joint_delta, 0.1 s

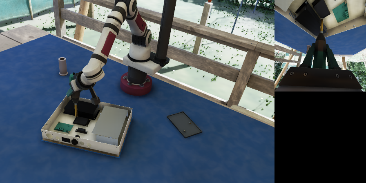R joints -11 41 91 -62 89 111, 389 -66 149, -21 -62 -75, 95 -32 0, 34. Camera 969 546 768, -71 -39 -58, -54 84 9

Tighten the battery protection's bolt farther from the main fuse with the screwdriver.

R500499500500501499466
